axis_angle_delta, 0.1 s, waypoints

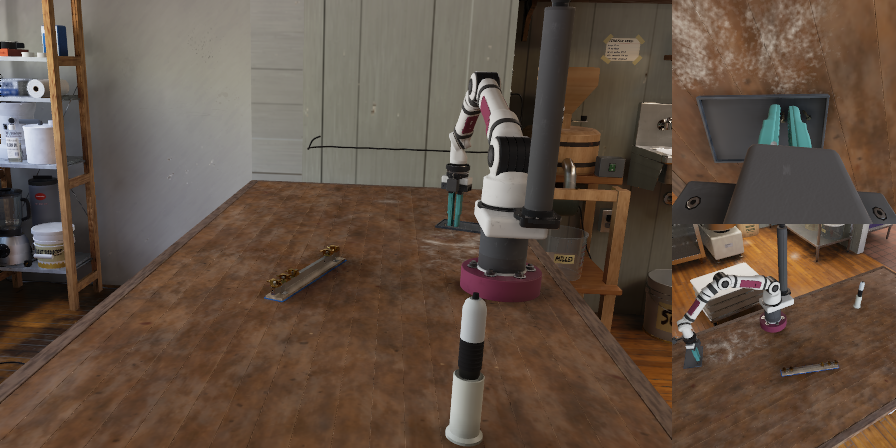R 55 -501 20, 1 1 -100, 90 -44 0, 9. Camera 251 1308 470, 8 -96 -25, -100 -9 2

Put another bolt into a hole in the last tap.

position: 0.0 0.0 -0.4; rotation: -0.51 0.35 -0.78 0.5; gripper: 0.9
